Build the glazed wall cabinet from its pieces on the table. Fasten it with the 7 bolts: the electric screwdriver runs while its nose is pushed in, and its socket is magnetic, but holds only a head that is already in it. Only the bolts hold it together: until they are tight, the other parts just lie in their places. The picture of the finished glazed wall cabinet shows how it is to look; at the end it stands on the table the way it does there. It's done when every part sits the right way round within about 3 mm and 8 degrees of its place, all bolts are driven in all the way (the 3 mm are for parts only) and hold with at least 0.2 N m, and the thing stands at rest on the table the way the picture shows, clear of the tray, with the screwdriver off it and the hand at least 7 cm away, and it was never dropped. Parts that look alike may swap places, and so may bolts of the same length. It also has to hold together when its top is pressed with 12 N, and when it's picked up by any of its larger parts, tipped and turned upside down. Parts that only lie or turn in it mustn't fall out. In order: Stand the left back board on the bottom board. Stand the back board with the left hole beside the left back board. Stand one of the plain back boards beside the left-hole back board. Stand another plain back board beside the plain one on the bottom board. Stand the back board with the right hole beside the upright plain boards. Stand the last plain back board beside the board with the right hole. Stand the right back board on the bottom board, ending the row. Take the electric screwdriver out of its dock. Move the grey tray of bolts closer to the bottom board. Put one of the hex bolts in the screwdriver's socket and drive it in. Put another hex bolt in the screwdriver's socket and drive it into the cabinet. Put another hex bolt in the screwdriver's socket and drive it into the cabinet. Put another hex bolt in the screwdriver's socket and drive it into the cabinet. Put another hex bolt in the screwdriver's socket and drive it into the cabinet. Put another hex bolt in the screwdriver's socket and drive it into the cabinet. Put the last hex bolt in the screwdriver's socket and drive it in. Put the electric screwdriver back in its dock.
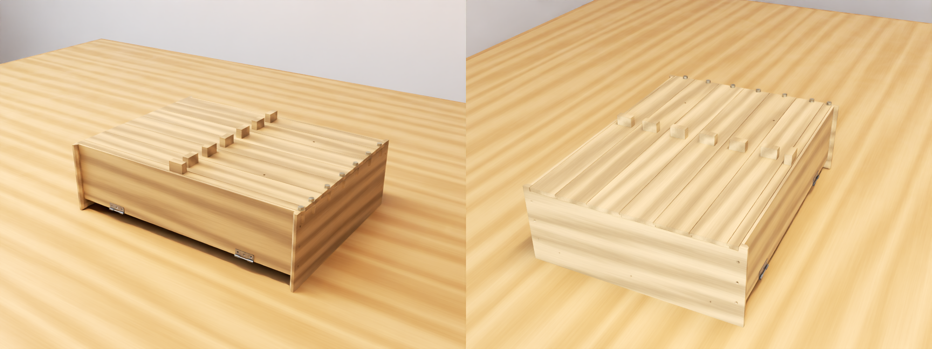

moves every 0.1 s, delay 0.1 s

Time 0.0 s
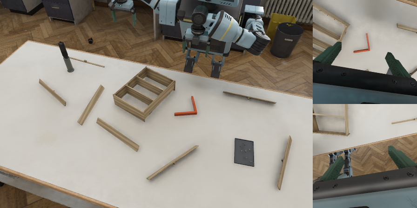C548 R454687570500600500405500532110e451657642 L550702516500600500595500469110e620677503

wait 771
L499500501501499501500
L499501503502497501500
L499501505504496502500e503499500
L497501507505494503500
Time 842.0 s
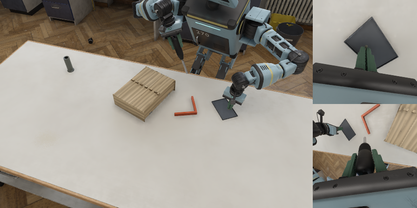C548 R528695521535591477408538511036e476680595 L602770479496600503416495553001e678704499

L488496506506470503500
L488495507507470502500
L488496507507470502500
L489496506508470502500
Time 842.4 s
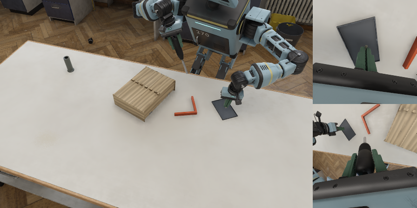C548 R528695521535591477408538511036e476680595 L597768482489599508401488510002e676704498

L489495507509470502500
L488494507509470501500e497498499
L488495507510471500500
L488495506510470500500
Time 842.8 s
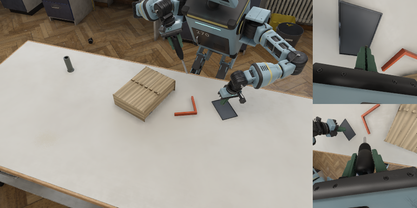C548 R528695521535591477408538511036e476680595 L592766485482597514408488463002e676704498

L488496506510470500500
L488495506511471500500
L489495507512472499500e498497499
L489495507512471499500
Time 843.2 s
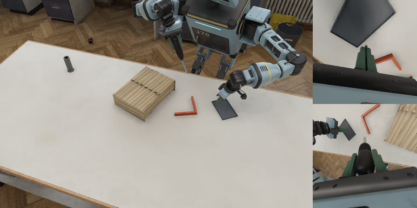C548 R528695521535591477408538511036e476680595 L586764487474595519433497425001e675705497

L488494506512471499500
L488494506512472498500
L488494506513472498500
L488495507514472498500
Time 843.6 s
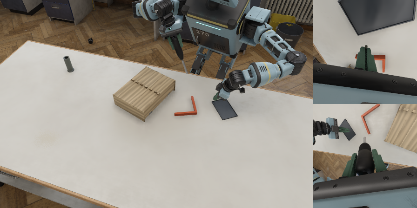C548 R528695521535591477408538511036e476680595 L581762490467591523471514405001e674704497

L488496506515473497500e497498499
L488495506515474497500
L489495506516474497500
L489495507517474496500
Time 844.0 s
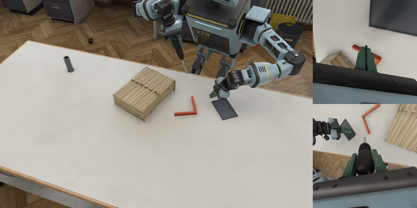C548 R528695521535591476408538511036e476679595 L576759493460587528512535407001e672704496

L489494507517474495500
L489494507518475495500e496497498
L488495507518475495500
L488495506518475495500
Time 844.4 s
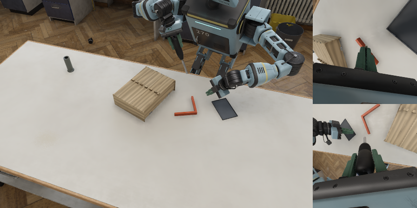C548 R528695521535591477408538511036e476680595 L571757496454582533548555431001e671704496

L488494506519476495500
L489495506519476494500
L488495506519477493500
L488494507520477494500e495496498
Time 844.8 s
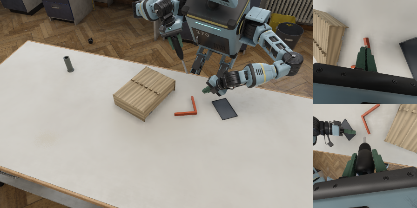C548 R528695521535591477408538511036e476680595 L566755499448577537572563471001e669704495

L489494507520477494500
L489494507520478493500
L488493506521478493500
L488494505522478493500
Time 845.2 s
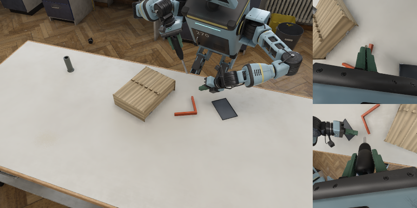C548 R528695521535591477408538511036e476680595 L560752502442571540580557516001e667703495

L489495505522479492500
L489496506522480492500
L489495506522482492500e494496499
L490495506520484493500
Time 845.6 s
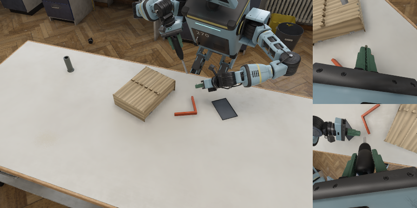C548 R528695521535591477408538511036e476680595 L555750504436564543574535558001e665703494

R500501500 L491496505516487494500
R502509498 L494498504513490495500
R505512496 L495496502510492497500
R506514496 L497498502507494498500
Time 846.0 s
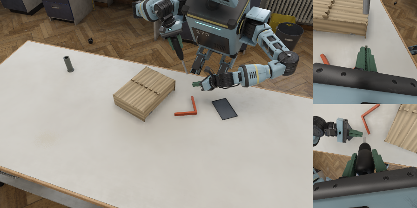C548 R528697521535591476408538511036e476680595 L551748506433559545562510578001e663702494

R506514497 L499499501505496498500
R505513497 L499498501504498499500
R504511497 L499499501502499499500
R503508498 L499500500501499499500
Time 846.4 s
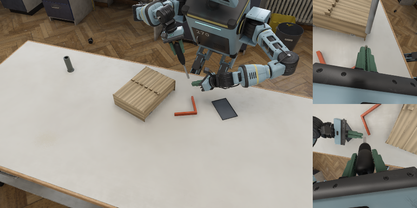C548 R530704519535591477408538511036e476684593 L550748507432557546557502582001e663702494

R502505499 L500500500501499500500
R501502499
R501501499
L500499500
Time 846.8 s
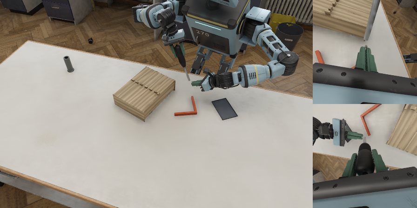C548 R531706518535591477408538511036e476685593 L550748507431556546556500583001e663702494

R500500500499501500500
hold
R500499501500500500500
hold
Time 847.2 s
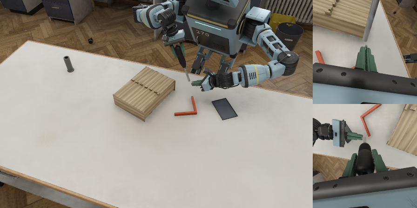C548 R532707518535591476408538512036e476686593 L550747507431556546556500583001e663702494

hold
hold
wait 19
R500499500499497500500
R501498499497493502500
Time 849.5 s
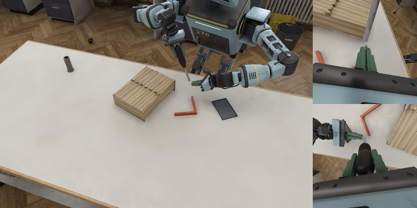C548 R532707518535591476408538511036e476686593 L550747507431556546556500583001e663702494

R503498499495488503500
R505498499493483504500 L500500500
R506498499493481505500
R506498499493480505500
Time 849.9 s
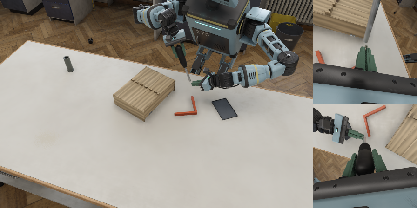C548 R533707518535591476406534492036e477686592 L550747507431556546556500583001e663702494

R505499499494485504500
R502499499497493502500
L500499500
R500499500
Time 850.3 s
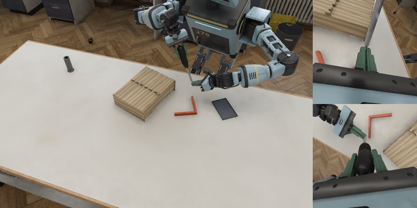C548 R535706517535591476409527470036e478687590 L550748507431556546556500583001e663702494

hold
R501500500
R501501500
R501501500
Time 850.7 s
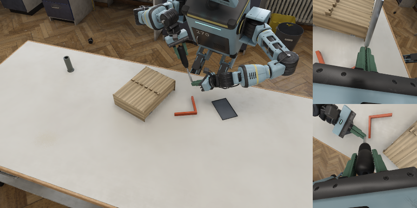C548 R535707517535591476409527470036e478687590 L550747507431556546556500583001e663702494

R500501500
R500501500501502499500e499497502
R500501500504510498500
R500500500507519496500
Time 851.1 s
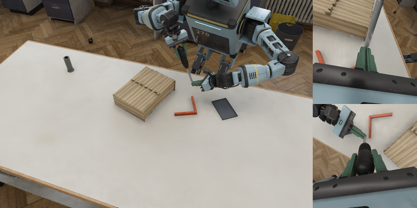C548 R535707517535591476408529473036e478687590 L550748506431556546556500583001e663701494

R500501500509523494500
R500500500509524494500
R500499500509525494500
R500499500510525494500
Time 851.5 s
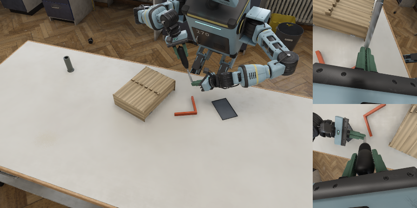C548 R535707517535591476408538510036e478686591 L550747507431556546556500583001e663701494

R500499500506515496500e500495502
R500499500500500500500 Le500499499
R500499500500500500500
R500498500504513497500
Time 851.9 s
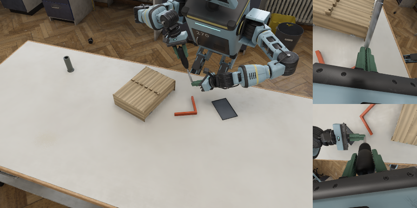C548 R535708517535591476413541527036e478685591 L550748506431556546556500583001e663702493

R500499500508522495500e499493502
R500500500509525494500 Le499500500
R500500500509525494500e500494502
R500502500510525493500
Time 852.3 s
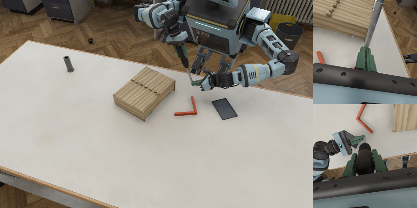C548 R535708517535591476430542558036e478683591 L550748507431556546556500583001e662700493

R500496500509525494500 L500497500500500500500
R500500501509524494500
R500499500505514497500
R500499500499499501500
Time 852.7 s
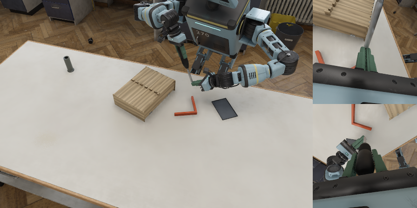C548 R535707517535591477459537583036e478682592 L550747507432556546556500583001e662701493

R500499500495489503500
R500499500495487503500e499500500
R500499500496490503500 Le500502500
R500499500497495502500e500499501
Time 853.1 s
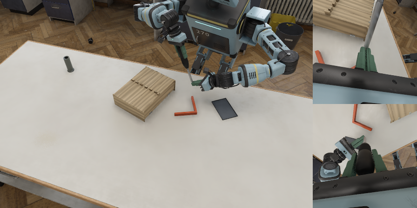C548 R535707517535591476446540574036e478682592 L550747507431556546556500583001e662700494

R500501500499498500500
R499494500
hold
hold
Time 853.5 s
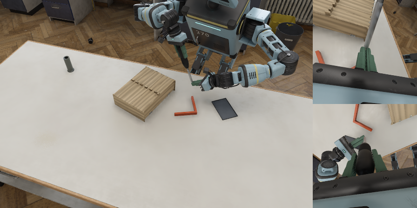C548 R535707517535591477443540572036e478682592 L550747507431556546556500583001e663701493

hold
hold
L500500500
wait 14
R500498501
hold
R500497500
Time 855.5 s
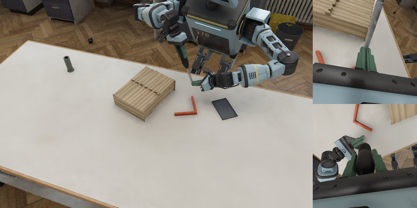C548 R535707517534591476444540572036e478682592 L550747507432556546556500583001e662701493

hold
R500498500
hold
hold
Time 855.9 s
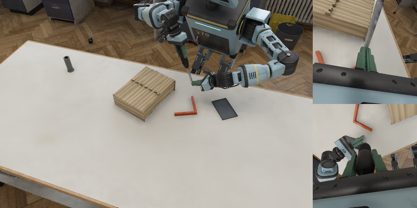C548 R535707517534591476443540572036e478682592 L550747507431556546556500583001e662701493

hold
hold
hold
hold
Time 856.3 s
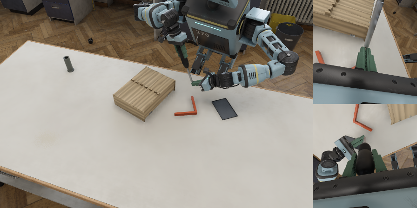C548 R535707517534591476443540572036e478682592 L550747507431556546556500583001e663701493

hold
hold
hold
hold
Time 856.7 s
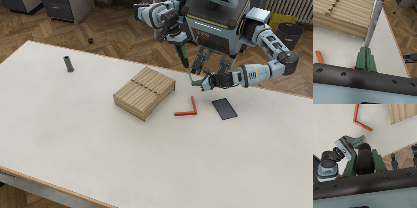C548 R535707517534591476443540572036e478682592 L550747507432556546556500583001e663701493

hold
L500501500500500500514
L500501500500500500508
hold
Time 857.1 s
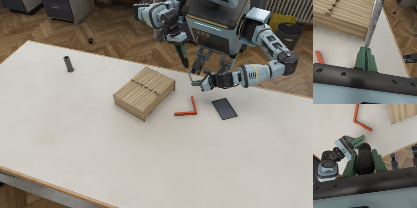C548 R535707517534591476443540572036e478682592 L550748507432556546556500583009e663701493

hold
R498496502 L502498499
R493488505501499502500 L506495496
R488484509502497506500 L505491494
R485491513505493512500 L495490495498501498500
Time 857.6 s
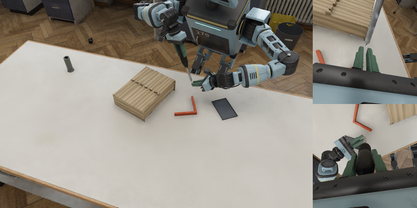C548 R534705518533591477443539572036e478681592 L551747506432556546556500583008e664701494

R482501515508490516500 L480493498497501496503
R482506515509490517500 L464499504497501496503
R484506513508491516500e508488497 L455504507497501495503
R487506511507492513500 L452506509497502495495
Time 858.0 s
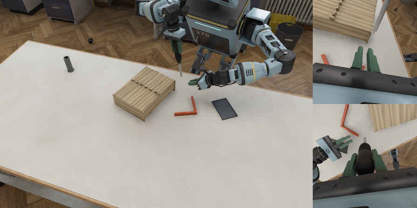C548 R527704524515598490428518567036e481675592 L543744505435561545557500582011e655698492

R490507508506494509500 L452506509496502496489
R494510505504497505500 L453506509496501496500e447493506
R498510502 L457506509497501496500
R499508501500500501500 L466507508497501497500
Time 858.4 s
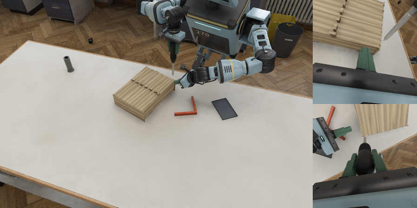C548 R522708527501600500420501561036e483673591 L522747509441567544559500581000e631695493

R499506500 L478510505498500498500
R500502499 L489510501
L497512500
R501500500 L500510499
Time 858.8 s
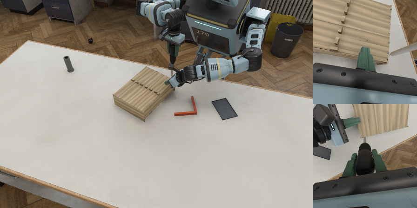C548 R522711527500600500420500560036e482675591 L512751511444571543560500580000e618697496

L500506499
R500499501 L500504500
hold
hold
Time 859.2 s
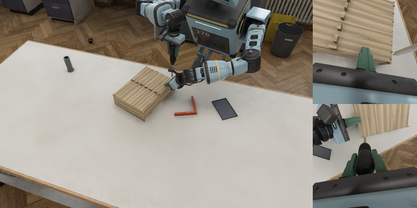C548 R522711527500600500420500561036e482675591 L511754511443570543560500580000e618699496

hold
hold
L500500500500500499500
hold
L500500500
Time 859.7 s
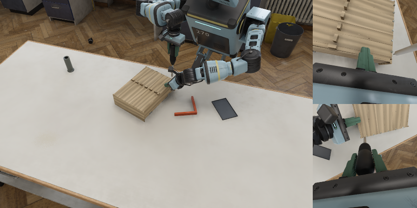C548 R522711527500600500420500561036e482675591 L512754511444571542560499580000e618699496

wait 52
R502500499
R504502498
R504502497
R504502497
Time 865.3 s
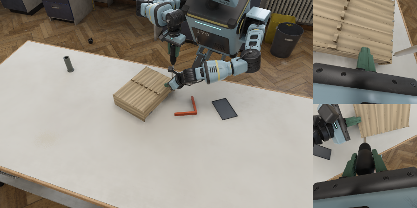C548 R523711527500600500420500561036e482675590 L512754511444571542560499580000e617699496

R504502498
R503502498
hold
R500500500
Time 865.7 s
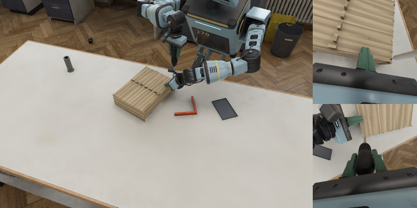C548 R524713526500600500420500561036e483676589 L512754511444571542560499580000e617699496

R500500500
R500500500
hold
R500500500
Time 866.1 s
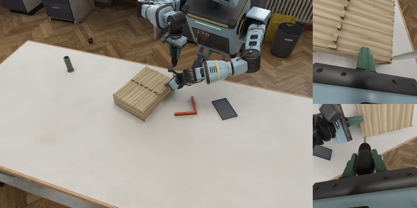C548 R524713526500600500420500561036e483676589 L512754511444571542560499580000e617699496

hold
R501499500
hold
R501498501
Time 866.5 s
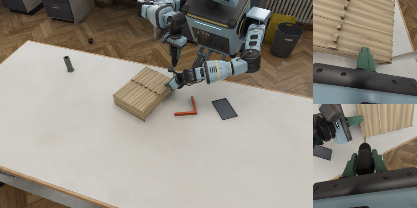C548 R524714526500600500420500561036e483676589 L512754511444571542560499580000e617699496

R500498501
R499499500
R499499499
hold
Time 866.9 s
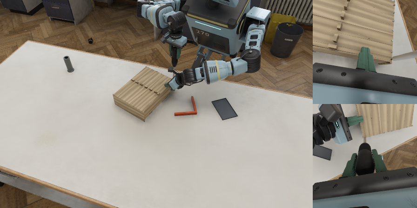C548 R524713526500600500420500561036e483676589 L512754511444571542560499580000e617699496

R500499499
R501499499
hold
R501499501
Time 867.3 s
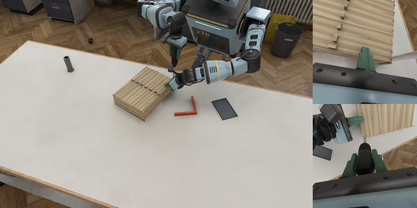C548 R524713525500600500420500561036e483676588 L512754511444571542560499580000e617699496

R500499501
R498499501
hold
hold
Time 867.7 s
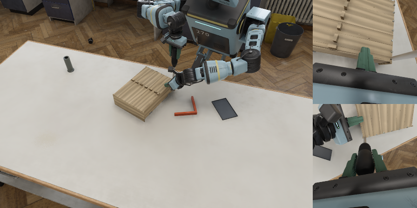C548 R524713526500600500420500561036e483676589 L512754511444571542560499580000e617699496

R501500500
hold
hold
R500501500
